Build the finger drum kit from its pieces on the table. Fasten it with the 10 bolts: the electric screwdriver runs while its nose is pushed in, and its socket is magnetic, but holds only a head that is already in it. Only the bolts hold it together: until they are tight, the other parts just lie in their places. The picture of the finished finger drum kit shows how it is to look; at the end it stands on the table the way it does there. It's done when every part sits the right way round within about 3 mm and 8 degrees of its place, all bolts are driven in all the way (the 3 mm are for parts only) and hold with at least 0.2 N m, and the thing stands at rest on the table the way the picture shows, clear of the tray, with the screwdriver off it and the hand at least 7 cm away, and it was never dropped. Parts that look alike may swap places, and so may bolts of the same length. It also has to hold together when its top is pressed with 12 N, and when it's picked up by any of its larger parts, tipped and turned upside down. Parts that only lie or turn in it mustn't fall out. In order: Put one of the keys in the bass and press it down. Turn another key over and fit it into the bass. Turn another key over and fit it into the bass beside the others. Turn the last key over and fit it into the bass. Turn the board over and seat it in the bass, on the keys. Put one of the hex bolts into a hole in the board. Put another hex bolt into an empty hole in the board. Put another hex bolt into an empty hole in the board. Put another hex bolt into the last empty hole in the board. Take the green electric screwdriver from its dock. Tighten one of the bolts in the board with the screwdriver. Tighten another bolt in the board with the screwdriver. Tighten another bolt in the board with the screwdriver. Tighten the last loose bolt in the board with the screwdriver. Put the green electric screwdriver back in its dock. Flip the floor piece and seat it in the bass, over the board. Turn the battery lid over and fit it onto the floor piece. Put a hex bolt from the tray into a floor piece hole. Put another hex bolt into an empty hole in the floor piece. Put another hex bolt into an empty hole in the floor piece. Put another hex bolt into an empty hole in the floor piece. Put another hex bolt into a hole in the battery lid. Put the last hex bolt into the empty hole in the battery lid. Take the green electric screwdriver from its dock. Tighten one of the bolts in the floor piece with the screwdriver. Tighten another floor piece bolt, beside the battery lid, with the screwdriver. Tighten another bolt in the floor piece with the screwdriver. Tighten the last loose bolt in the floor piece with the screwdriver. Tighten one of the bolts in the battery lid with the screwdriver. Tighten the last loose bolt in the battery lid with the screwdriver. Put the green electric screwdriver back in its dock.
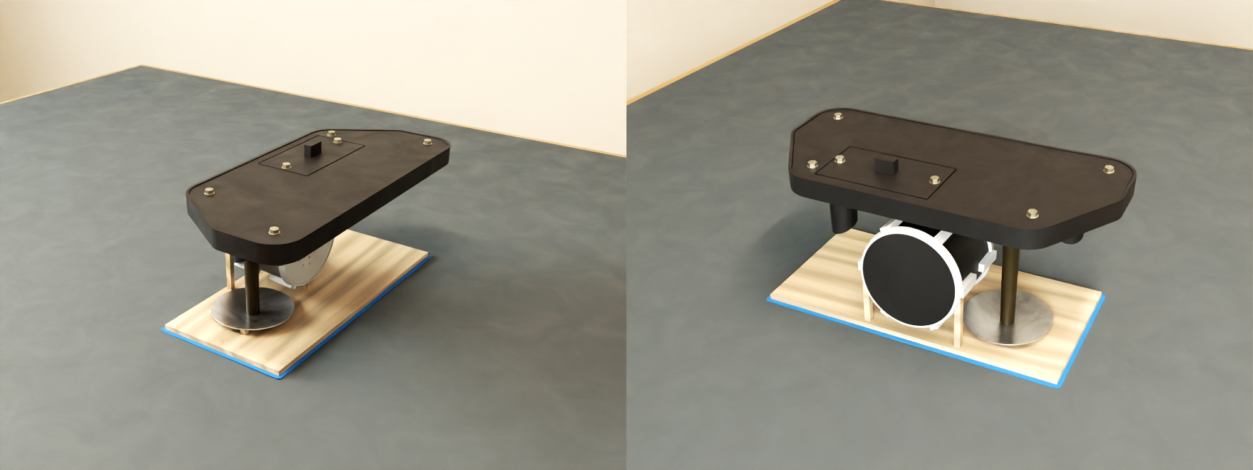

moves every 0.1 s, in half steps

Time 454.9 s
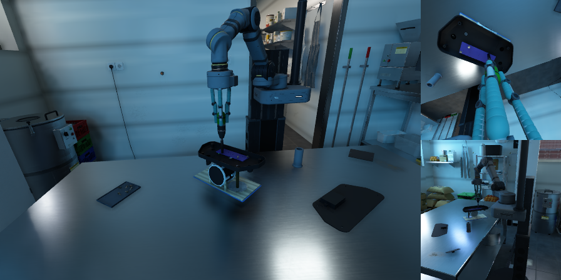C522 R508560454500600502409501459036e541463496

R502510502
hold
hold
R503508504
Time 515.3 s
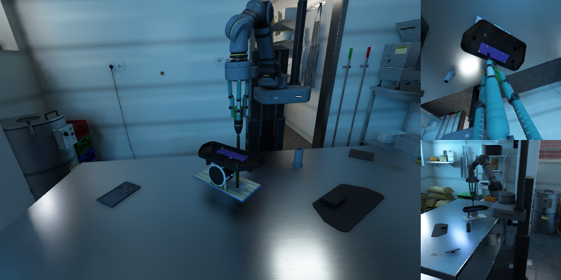C522 R527552445500600504409502459036e553460492

R556508473
R535512483
R519516492
R508512498
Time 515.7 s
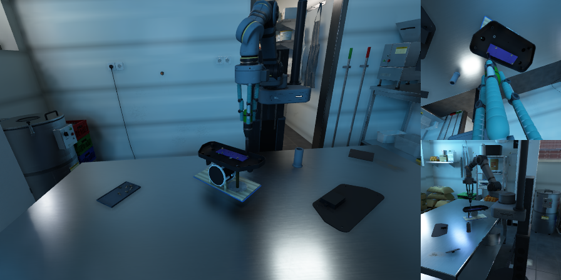C522 R533555442501600504409502460036e558460488

hold
R502498500
hold
hold
hold
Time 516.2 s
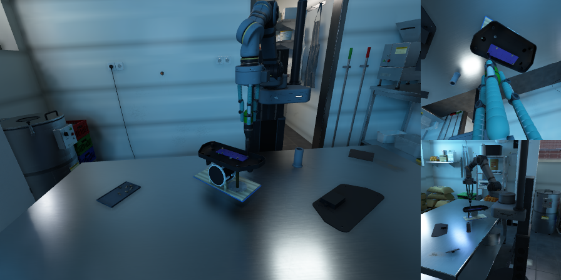C522 R534556442501600504409502460036e558460488

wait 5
R500504502
R500508502502500500500
R498508502
R498508500
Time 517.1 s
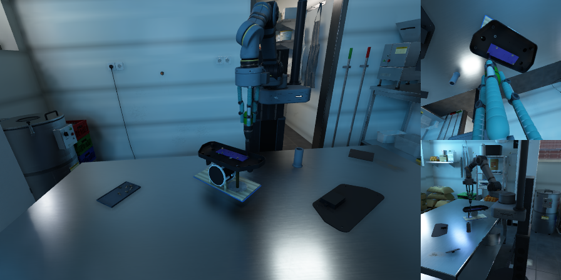C522 R533557442501600505409503459036e558461487

R500508500
R500506500
R500498500
R500498500
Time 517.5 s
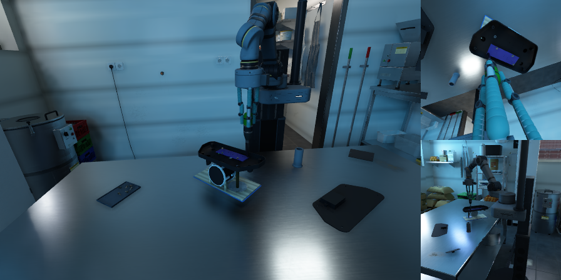C522 R533558442501600504409503460036e557461487

hold
hold
hold
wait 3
R502502502
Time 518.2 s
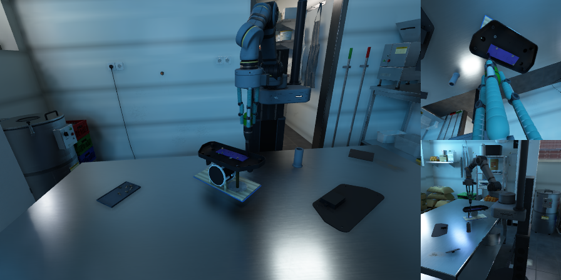C522 R533558442501600504409503460036e557461487

R502506502
R502510502
hold
hold
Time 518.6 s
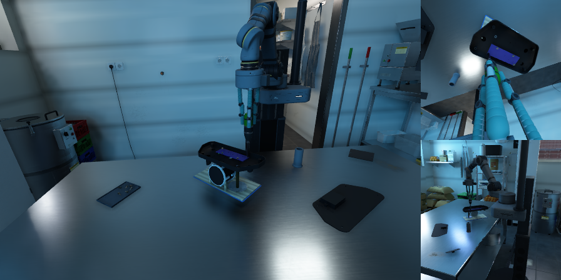C522 R534559442501600504409503459036e558461487

R498508500
hold
hold
hold
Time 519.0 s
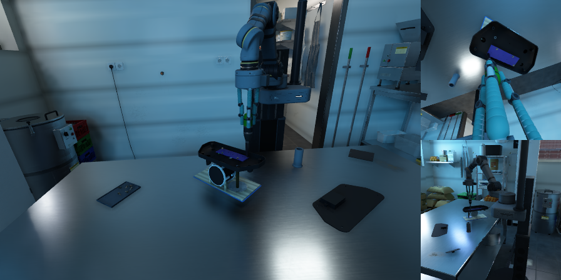C522 R533559442501600504409502460036e558461487

R503508504
hold
R503508504
hold
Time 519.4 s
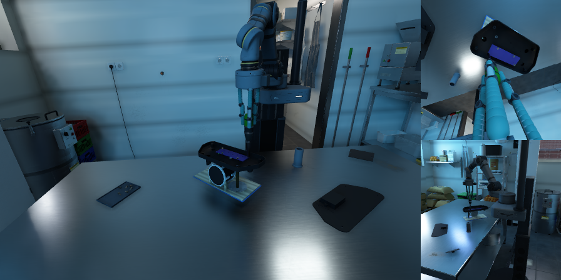C522 R534559442501600503409502459036e557462487

R496510503
hold
R496508501
hold
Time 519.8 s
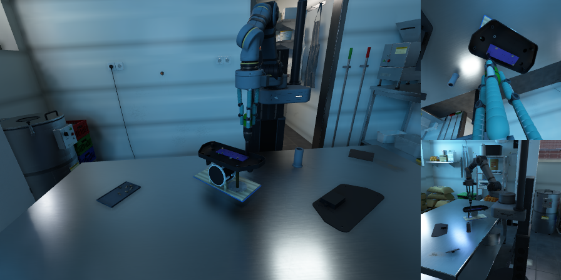C522 R534559442501600504409503460036e558461487

hold
hold
hold
hold
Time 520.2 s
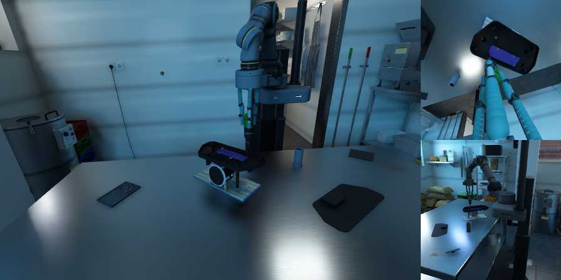C522 R533559442500600503409501459036e557461487

hold
hold
hold
R501506504
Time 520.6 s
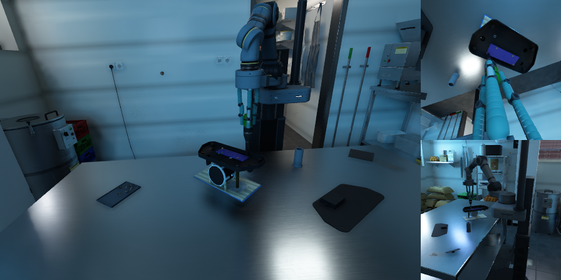C522 R534559442502600504409503459036e558461487

R502492498
R498478500
R500468500
R500464500
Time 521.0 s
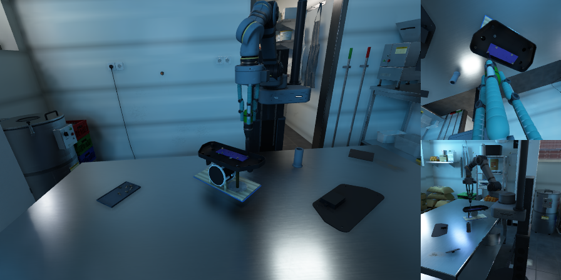C522 R533554442501600505409503460036e558461488

R500488502
R500516500
R500518500
R500506500
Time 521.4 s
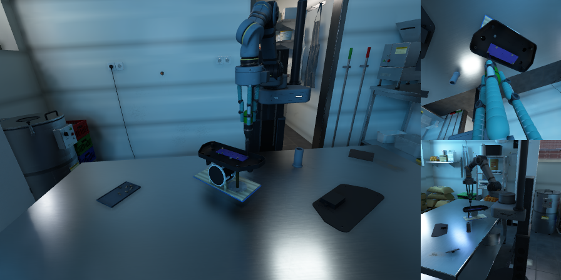C522 R533556442501600505409503460036e558461488

hold
hold
hold
hold
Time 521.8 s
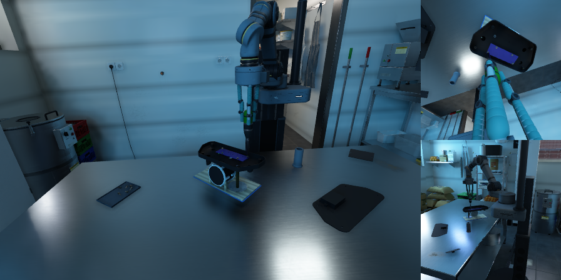C522 R533556442501600505409503460036e558461488

hold
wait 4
R500502500
R500506500
R500508500
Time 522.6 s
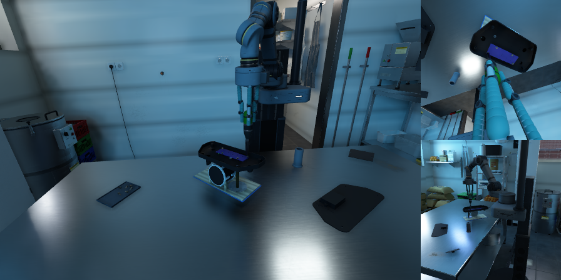C522 R533557442501600504409503460036e558461488

R500508500
R500506500
R500506500
R500508502
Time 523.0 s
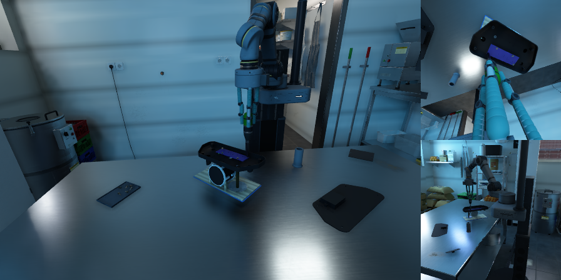C522 R533558442501600504409503460036e557462487

R500498500
hold
R500500500
hold
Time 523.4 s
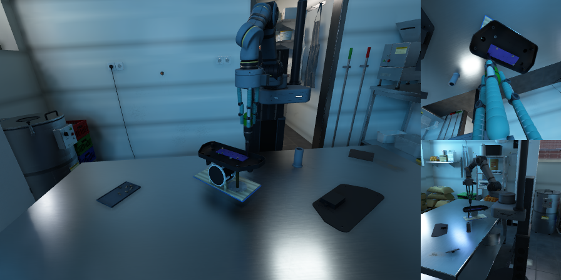C522 R533558442501600505409503460036e557462487

hold
hold
hold
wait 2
R502500500
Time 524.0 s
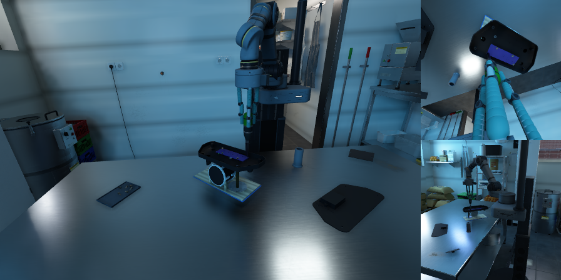C522 R533558442501600505409503460036e557461487

R504502499
R504502501
R503502504500500500500
R501500506
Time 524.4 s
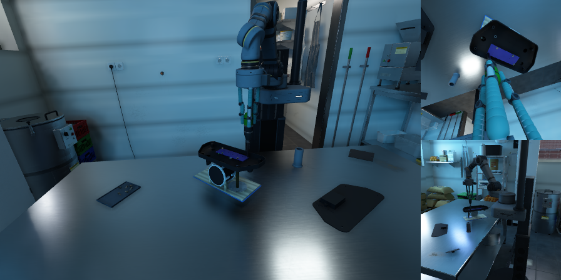C522 R534558442500600504409502460036e558461487

R497500505
R492500502
R492500500
R495500495
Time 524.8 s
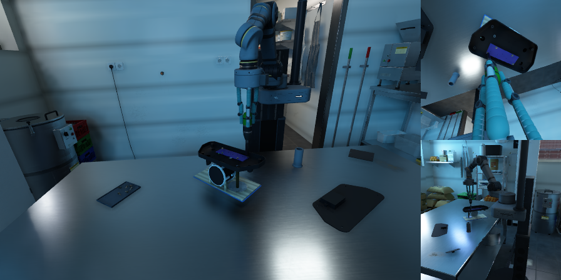C522 R533558442501600505409503460036e557461487

R499500494
R503500493
R505500493
R507500497
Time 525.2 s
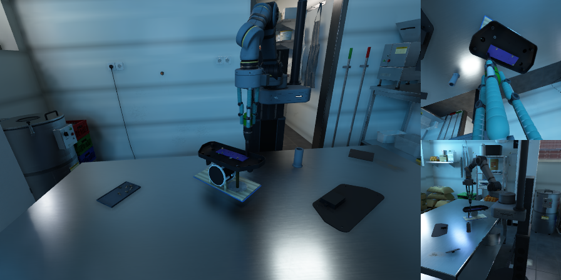C522 R533558441501600505409502460036e557462486

R508500500
R505500505
R502500508
R497500507
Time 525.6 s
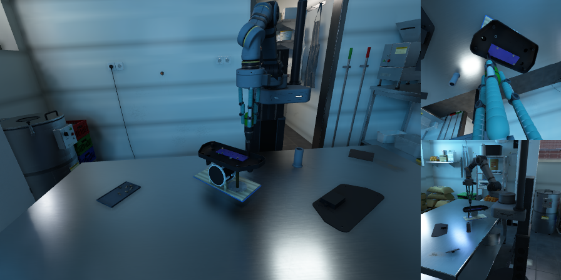C522 R534558442501600504409502460036e558461487

R495500505
R494500501
R496500499
R497500496
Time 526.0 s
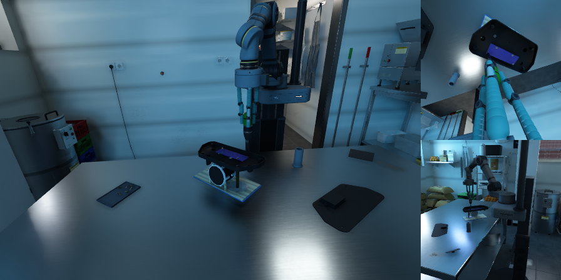C522 R533558442501600505409503460036e557461487

R502500498
hold
hold
hold
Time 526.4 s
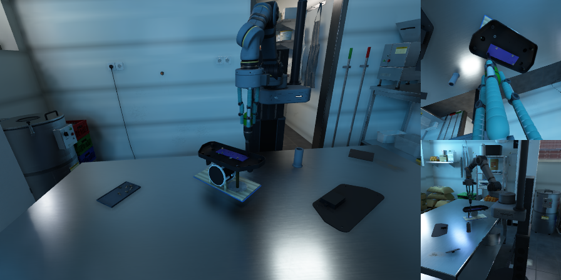C522 R533558442500600504409502460036e558461487

hold
hold
hold
R500504500
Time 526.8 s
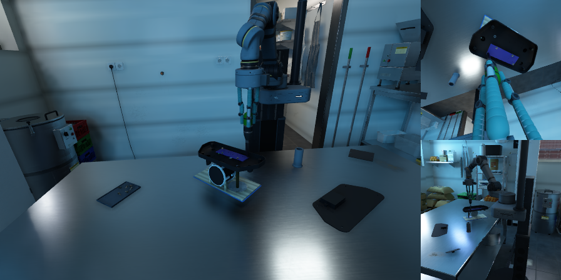C522 R533558442500600505409502460036e558461487

R500506500
hold
R500506498
R500508498
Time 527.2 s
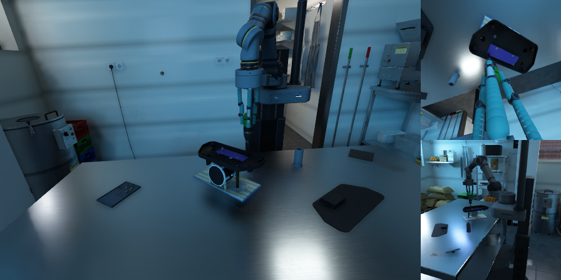C522 R533559442501600505409502460036e558461487

hold
R498506500
hold
R502508502
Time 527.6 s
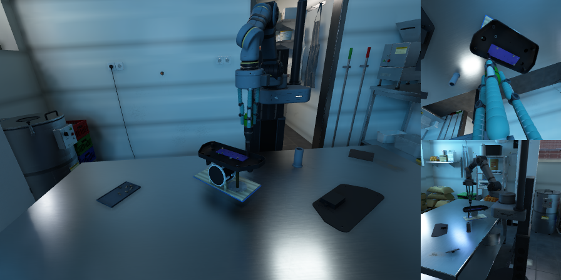C522 R534559442501600504409502459036e557462487

hold
R498510502
R500504502
R500504502
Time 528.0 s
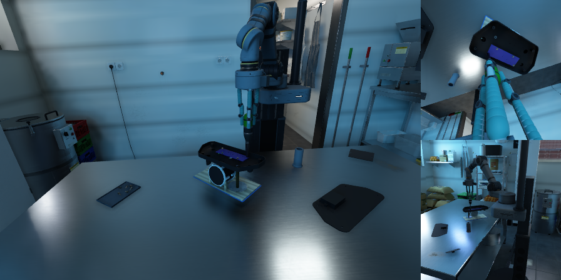C522 R534559442501600504409502459036e557461487

R500508502
hold
hold
R498508502
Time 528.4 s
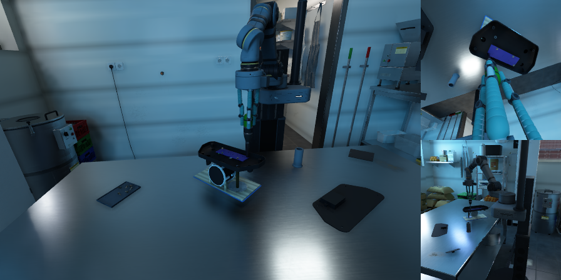C522 R534560442501600504409502459036e558461487

hold
hold
hold
hold
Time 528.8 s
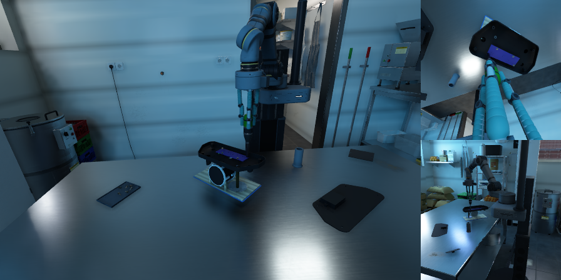C522 R533560442501600504409502459036e557462487

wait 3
R500500500
R500492500
R500494500
R500498500
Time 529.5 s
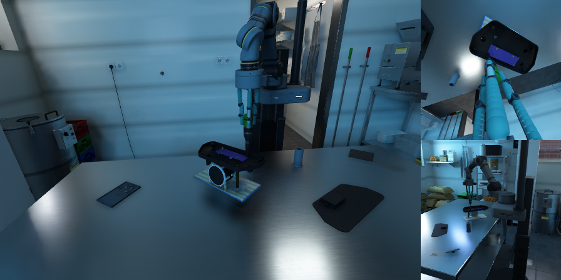C522 R533559442501600504409502460036e558461487

R500506500
R500512500
R500514500
hold
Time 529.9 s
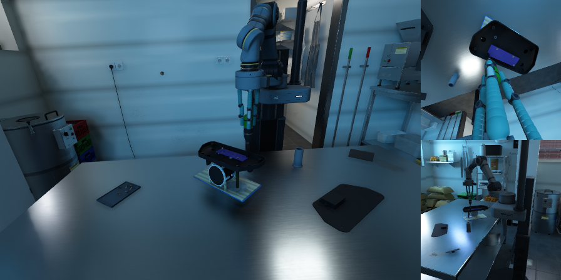C522 R534560442500600504409502459036e557462486

hold
hold
hold
hold
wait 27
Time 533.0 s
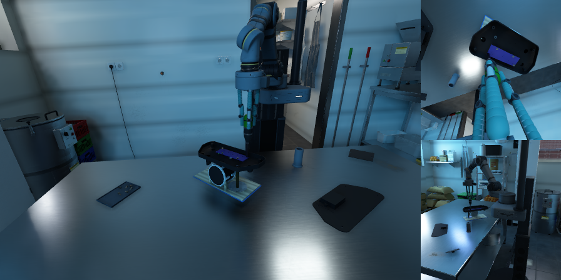C522 R534560442501600504409502460036e557462486

hold
hold
hold
hold
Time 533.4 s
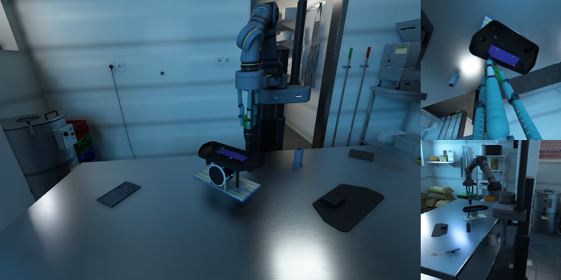C522 R534560442500600504409502460036e557462486

hold
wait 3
R498498500
R498482500
R505472503
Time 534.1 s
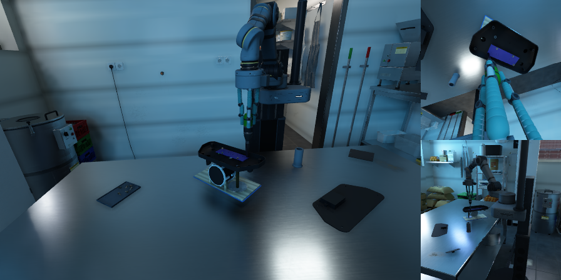C522 R533559442501600504409503460036e558462487

R518462509
R540464517
R564474526
R582486533
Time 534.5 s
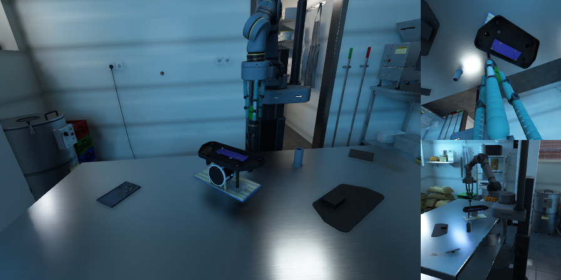C522 R541552445500600504409502460036e564456492

R593492539
R596494543
R596496543
R594498541
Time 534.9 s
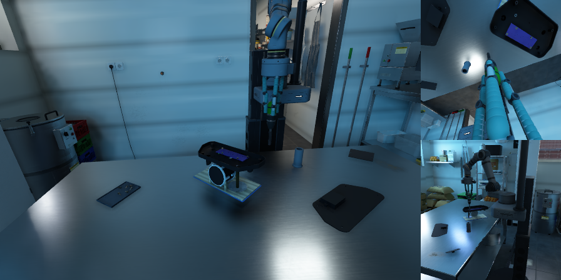C522 R562551454500600504409501460036e577450502

R595500541
R595500541
R595502541
R594506541
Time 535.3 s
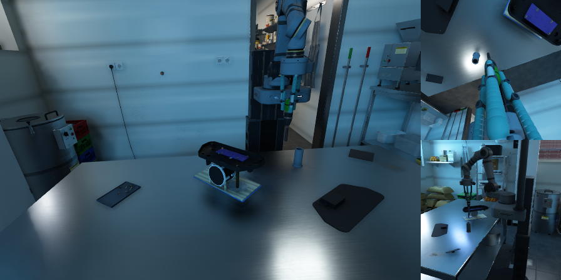C522 R583552463500600504408502460036e588447510

R587510538
R576518534
R558528525
R536532515
